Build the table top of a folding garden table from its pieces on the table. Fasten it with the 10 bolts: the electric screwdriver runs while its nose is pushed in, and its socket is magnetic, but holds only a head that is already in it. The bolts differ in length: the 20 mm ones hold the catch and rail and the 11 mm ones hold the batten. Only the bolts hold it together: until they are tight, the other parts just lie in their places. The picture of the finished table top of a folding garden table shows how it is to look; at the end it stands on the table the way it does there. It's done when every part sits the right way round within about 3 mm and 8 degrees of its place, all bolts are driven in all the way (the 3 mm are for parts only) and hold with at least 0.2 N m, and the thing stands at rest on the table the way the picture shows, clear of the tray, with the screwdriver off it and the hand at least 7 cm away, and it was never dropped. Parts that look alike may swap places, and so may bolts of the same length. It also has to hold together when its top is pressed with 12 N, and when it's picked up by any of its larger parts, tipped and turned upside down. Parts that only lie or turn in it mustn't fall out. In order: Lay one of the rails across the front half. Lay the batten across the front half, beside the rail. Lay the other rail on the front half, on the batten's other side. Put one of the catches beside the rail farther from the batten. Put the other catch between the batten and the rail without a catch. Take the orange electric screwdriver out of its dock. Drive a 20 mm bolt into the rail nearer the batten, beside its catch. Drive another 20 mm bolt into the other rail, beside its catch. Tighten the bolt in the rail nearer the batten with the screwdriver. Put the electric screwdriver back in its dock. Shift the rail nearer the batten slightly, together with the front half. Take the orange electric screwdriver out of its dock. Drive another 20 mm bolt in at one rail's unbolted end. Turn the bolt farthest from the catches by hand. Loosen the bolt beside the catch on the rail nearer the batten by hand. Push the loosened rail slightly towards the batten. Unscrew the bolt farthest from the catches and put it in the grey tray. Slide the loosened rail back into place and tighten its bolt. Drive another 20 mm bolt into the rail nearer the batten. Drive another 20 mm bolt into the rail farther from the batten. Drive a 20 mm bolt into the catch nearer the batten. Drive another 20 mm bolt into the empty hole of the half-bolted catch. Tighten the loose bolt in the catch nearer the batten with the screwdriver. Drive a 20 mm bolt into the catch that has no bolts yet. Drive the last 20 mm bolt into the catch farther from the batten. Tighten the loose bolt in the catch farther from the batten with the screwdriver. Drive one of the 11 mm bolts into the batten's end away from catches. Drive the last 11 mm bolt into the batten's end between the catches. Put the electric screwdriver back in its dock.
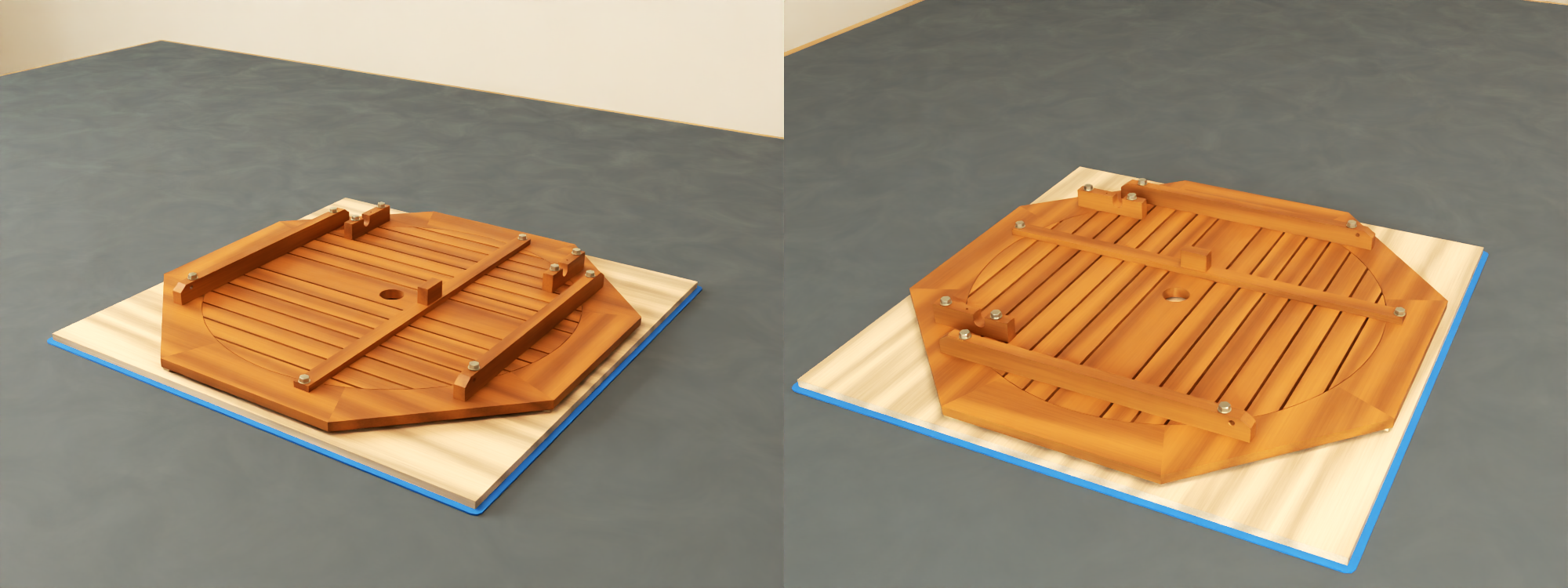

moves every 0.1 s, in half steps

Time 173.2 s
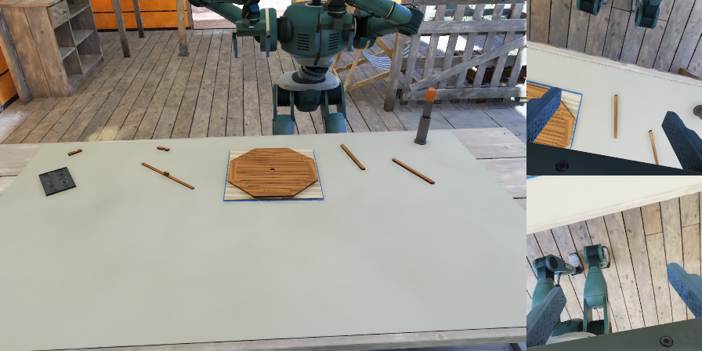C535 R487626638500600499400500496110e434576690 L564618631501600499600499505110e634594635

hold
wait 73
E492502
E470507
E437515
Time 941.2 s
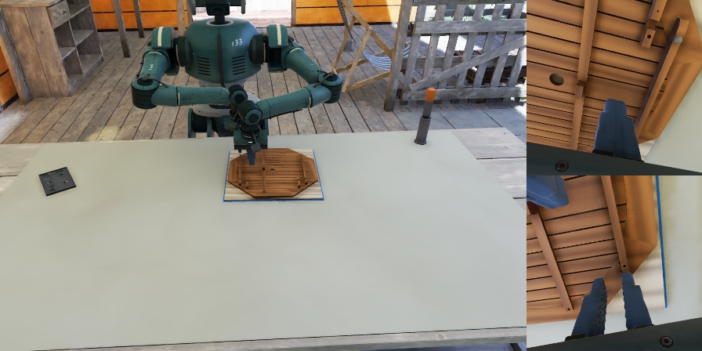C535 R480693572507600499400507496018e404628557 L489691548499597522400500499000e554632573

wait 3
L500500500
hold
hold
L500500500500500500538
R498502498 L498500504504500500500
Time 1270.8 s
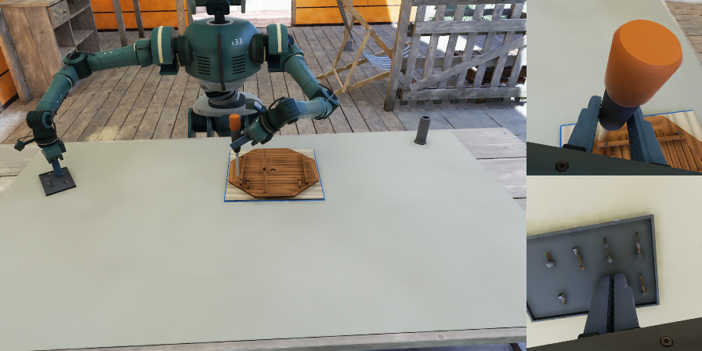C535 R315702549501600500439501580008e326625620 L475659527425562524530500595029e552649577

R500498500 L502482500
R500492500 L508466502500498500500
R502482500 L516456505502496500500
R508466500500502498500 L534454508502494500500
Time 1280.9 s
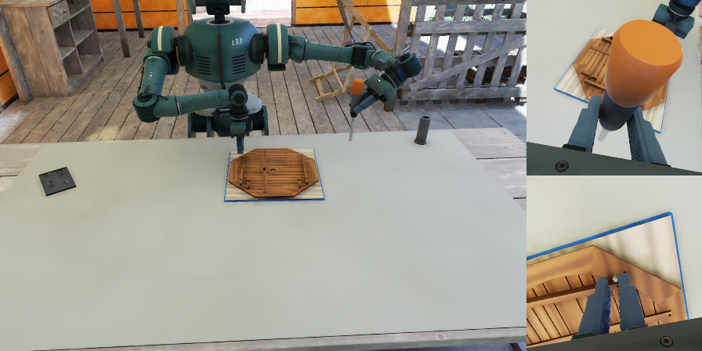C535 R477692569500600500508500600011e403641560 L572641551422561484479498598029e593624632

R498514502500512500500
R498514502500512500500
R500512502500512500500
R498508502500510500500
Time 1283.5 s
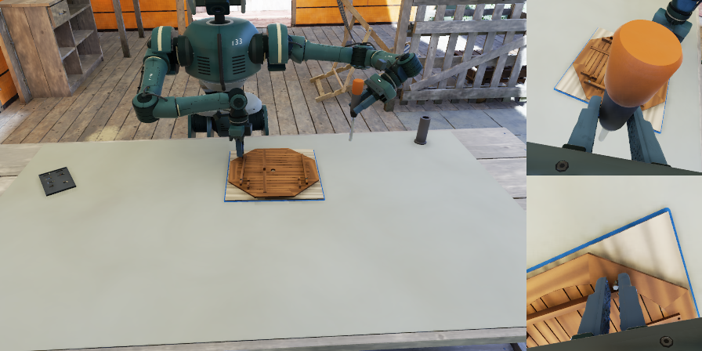C535 R477695570500600500518500598011e402642560 L572641551422561484479498598029e593625632

R500504500
R500504500
R500506502
hold
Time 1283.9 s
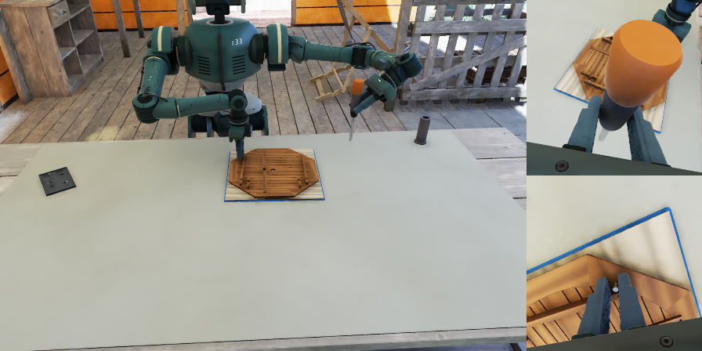C535 R477696570499600500519500598011e402643560 L572641551422561484479498598029e593625632

R500502500
hold
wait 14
R500500500500500500489
hold
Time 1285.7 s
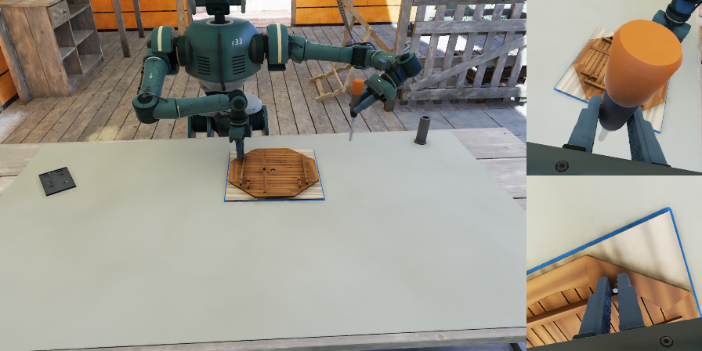C535 R477696570500600500519500598006e402643560 L572641551422561484479498598029e593625632

hold
hold
hold
hold
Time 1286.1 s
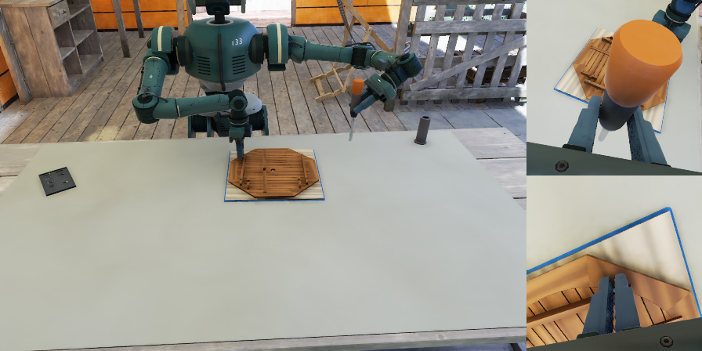C535 R477696570500600500519500598004e402643560 L572641551422561484479498598029e593625632

hold
hold
hold
hold
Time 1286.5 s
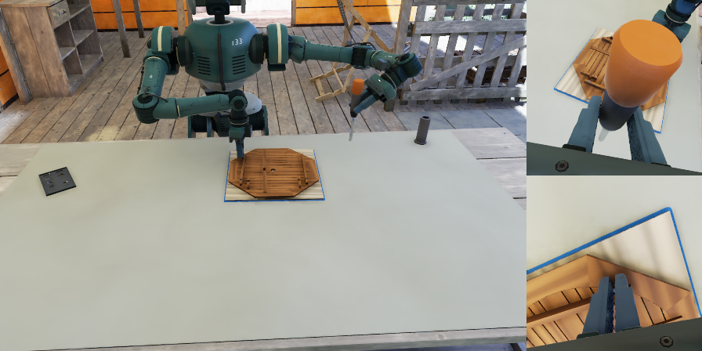C535 R477696570500600500519500598004e402643560 L572641551422561484479498598029e593625632

hold
hold
hold
Re498488496
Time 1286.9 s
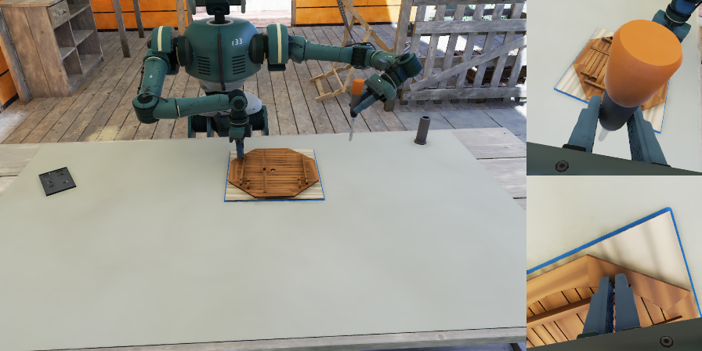C535 R477696570500600500519500598004e402643560 L572641551422561484479498598029e593625632

hold
R500504500
R500510500
R500516500
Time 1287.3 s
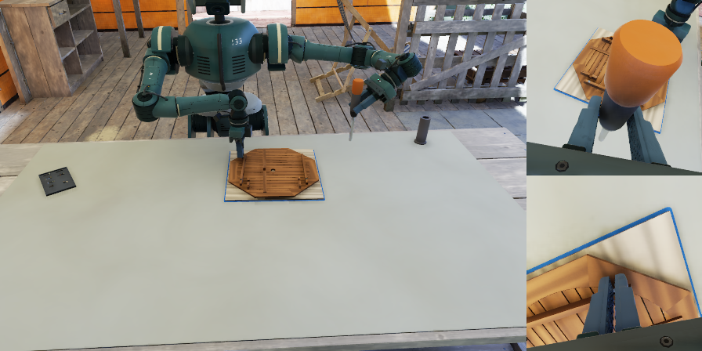C535 R477696570500600499519501598004e402641560 L571641551422561484479498598029e593625632

R500522500
R500528502
R498530502
R498532502
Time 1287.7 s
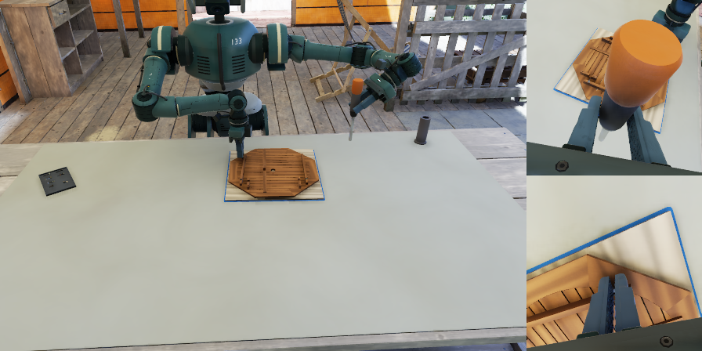C535 R477696570500600499518501598004e402641560 L571641551422561484479499598029e593624632

hold
hold
R498534500
hold
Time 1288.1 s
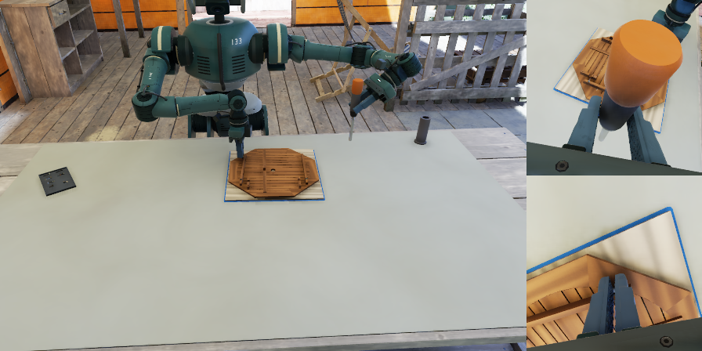C535 R477696570501600499518501598004e402641560 L571641552422561484479499598029e593625632

hold
R498532502
hold
hold
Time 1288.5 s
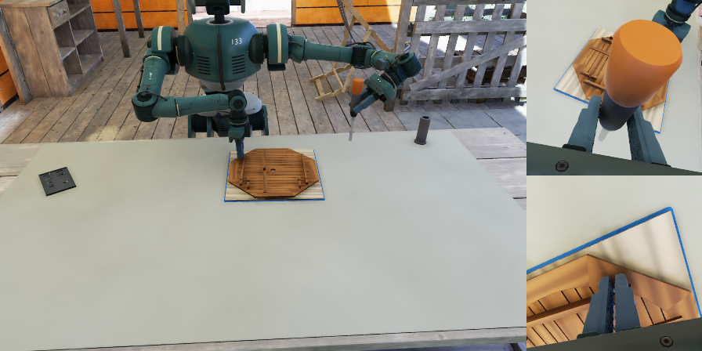C535 R477696570501600499518501598004e402641560 L571641552422561484479499598029e593625632

hold
hold
hold
hold
